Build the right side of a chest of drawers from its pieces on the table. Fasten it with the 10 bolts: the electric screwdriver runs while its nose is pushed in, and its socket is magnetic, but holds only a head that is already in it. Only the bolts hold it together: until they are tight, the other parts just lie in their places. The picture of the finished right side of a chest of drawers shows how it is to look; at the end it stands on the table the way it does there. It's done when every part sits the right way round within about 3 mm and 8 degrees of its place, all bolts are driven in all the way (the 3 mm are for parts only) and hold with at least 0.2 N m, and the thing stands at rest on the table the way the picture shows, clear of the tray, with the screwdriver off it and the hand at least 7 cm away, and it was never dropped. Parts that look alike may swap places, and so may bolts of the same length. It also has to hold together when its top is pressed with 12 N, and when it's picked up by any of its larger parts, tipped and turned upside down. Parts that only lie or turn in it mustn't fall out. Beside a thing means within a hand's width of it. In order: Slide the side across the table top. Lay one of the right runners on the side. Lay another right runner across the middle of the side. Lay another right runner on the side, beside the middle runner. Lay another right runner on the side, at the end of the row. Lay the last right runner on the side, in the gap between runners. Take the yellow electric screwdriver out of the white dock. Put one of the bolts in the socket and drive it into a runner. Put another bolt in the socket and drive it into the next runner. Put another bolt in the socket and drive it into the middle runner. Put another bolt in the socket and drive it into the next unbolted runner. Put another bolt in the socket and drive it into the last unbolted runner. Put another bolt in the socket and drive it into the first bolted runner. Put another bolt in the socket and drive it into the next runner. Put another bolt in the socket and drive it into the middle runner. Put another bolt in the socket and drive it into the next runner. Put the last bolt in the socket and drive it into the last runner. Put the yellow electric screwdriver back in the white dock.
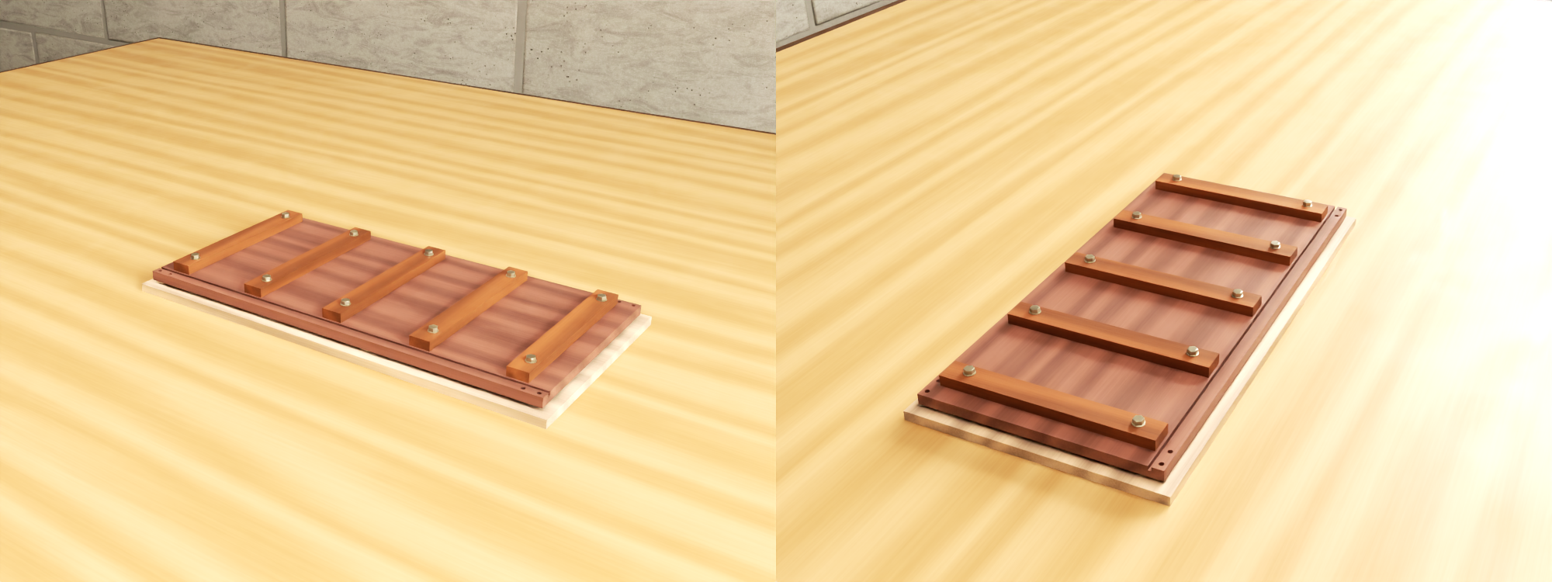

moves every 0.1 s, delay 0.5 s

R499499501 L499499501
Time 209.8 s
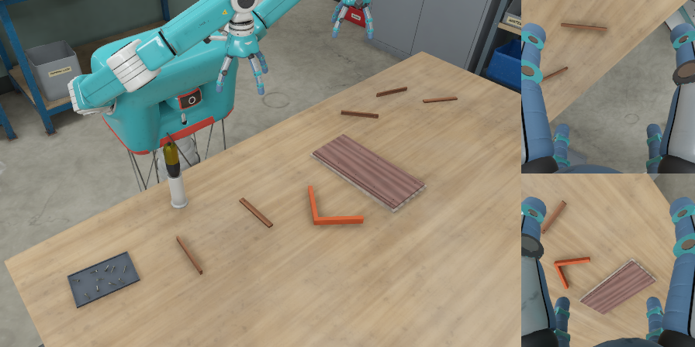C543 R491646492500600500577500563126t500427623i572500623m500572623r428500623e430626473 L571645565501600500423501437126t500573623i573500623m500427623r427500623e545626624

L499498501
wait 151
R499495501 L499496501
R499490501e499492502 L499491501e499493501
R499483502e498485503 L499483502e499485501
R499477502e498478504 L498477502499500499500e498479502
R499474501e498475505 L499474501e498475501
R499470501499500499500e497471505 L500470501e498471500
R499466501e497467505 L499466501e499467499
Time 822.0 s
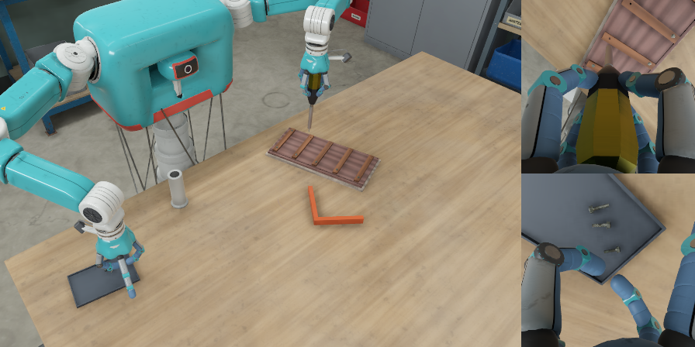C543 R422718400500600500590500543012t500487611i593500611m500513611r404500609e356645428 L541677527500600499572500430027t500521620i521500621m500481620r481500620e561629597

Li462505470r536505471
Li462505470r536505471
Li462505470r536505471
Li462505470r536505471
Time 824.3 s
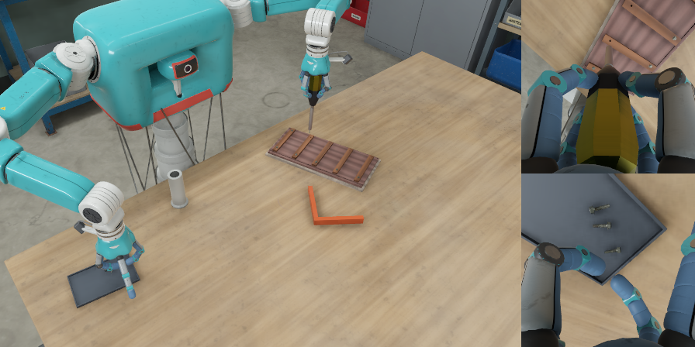C543 R421718401500600500590500543012t500487611i593500611m500513611r404500609e357645428 L542679527500600500572500430027t500521620i521500621m500481620r481500620e561629597

Li462505471r536505471
Li462505471r536505471
Li462505471r536505471
Li462505471r536505471
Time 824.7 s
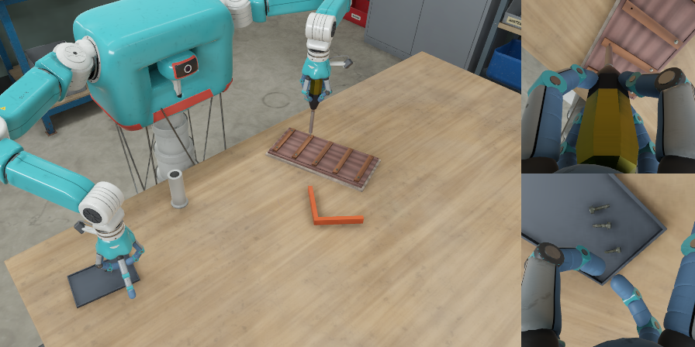C543 R421718401500600500590500543012t500487611i593500611m500513611r404500609e357645428 L542681527500600499572500430027t500521620i521500621m500481620r481500620e561631597

Li462505471r536505471
Li462505471r536505471
Li462505471r536505471
Li462505471r536505471
Li462505471r536505471
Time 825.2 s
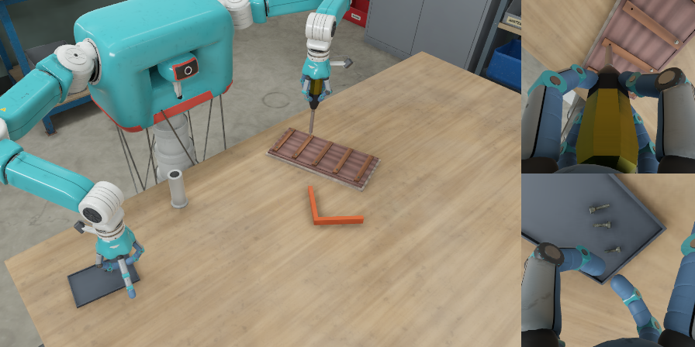C543 R421718401500600500590500543012t500487611i593500611m500513611r404500609e356645428 L542681527500600499572500430027t500521620i521500621m500481620r481500620e561630597

Li462505471r536505471
Li462505471r536505471
L500498500i462505471r536505471
L500499500i462505471r536505471
L500500501i462505471r536505471
L500500501i462505471r536505471
L500500501i462505471r536505471
L500500501i462505471r536505471
L499501501i462505471r536505471
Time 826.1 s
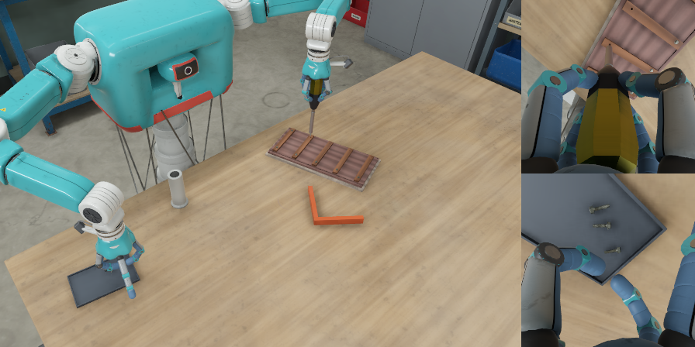C543 R421718401500600500590500543012t500487611i593500611m500513611r404500609e356646428 L542681527500600499572500430027t500521620i521500621m500481620r481500620e561630597

L499501501i462505471r536505471
Li462505471r536505471
Li462505471r536505471
Li462505471r536505471
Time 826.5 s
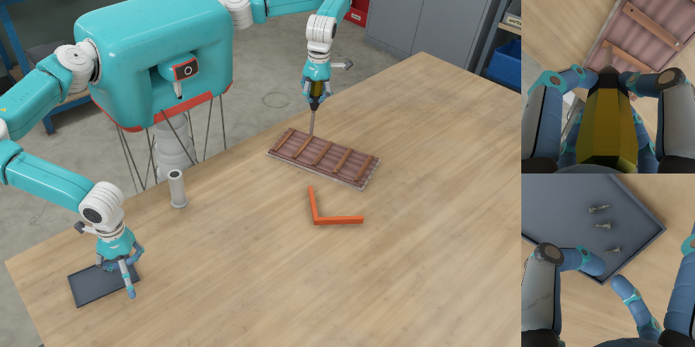C543 R421718401500600500590500543012t500487611i593500611m500513611r404500609e356646428 L543683527500600499572500430027t500521620i521500621m500481620r481500620e561631597

Li462505471r536505471
Li462505471r536505471
Li462505471r536505471
Li462505471r536505471
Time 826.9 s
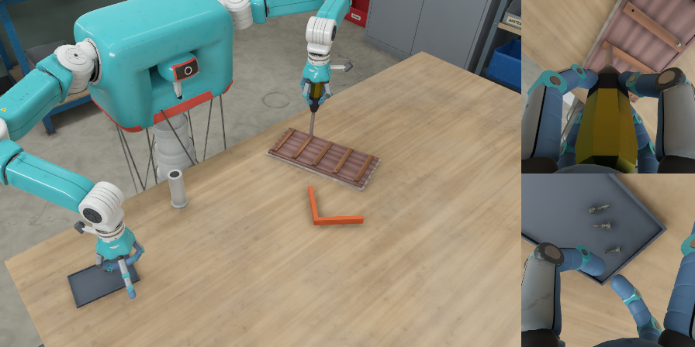C543 R421718401500600500590500543012t500487611i593500611m500513611r404500609e356646428 L543684527500600499572500430027t500521620i521500621m500481620r481500620e561631597

Li462505471r536505471
Li462505471r536505471
Li462505471r536505471
Li462505471r536505471
L499500500i462505471m500533475r536505471
L499502500i462505471r536505471
L499504501i462505471r536505471
L500505501i462505471r536505471
L500503501i462505471r536505471
L499502501i462505471r536505471
Li462505471r536505471
L499503501i462505471r536505471
Li462505471r536505471
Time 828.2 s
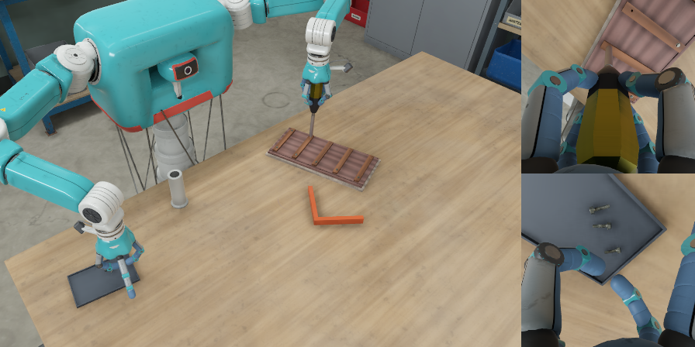C543 R421718401500600500590500543012t500487611i593500611m500513611r404500609e356645428 L542685527500600499572499430027t500521620i521500621m500481620r481500620e561632597

Li462505471r536505471
Li462505471r536505472
Li462505471r536505472
Li462505471r536505471e502513500
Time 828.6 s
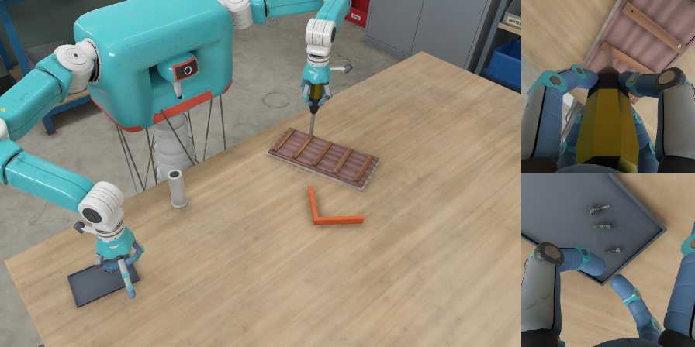C543 R421718401500600500590500543012t500487611i593500611m500513611r404500609e356646428 L543685527500600499572499430027t500521620i521500621m500482620r481500620e561632597

L499503501i462505471r536505471
Li462505471r536505471
L499503501i462505471r536505471
Li462505471r536505471
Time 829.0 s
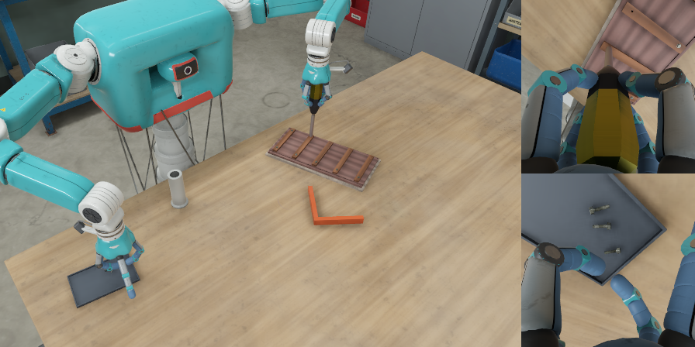C543 R421718401500600500590500543012t500487611i593500611m500513611r404500609e356646428 L543685527500600499572499430027t500521620i521500621m500482620r481500620e562632597

L500504502i462505471r536505471
Li462505471r536505471
Li462505471r536505471
Li462505471r536505471
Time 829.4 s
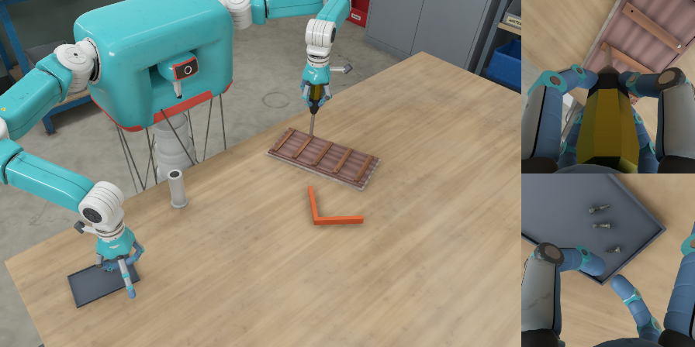C543 R421718401500600500590500543012t500487611i593500611m500513611r404500609e356645428 L542686526500600499572499430027t500521620i521500621m500482620r481500620e562635597

Li462505471r536505471
L499504501i462505471r536505471
Li462505471r536505471
Li462505471r536505471
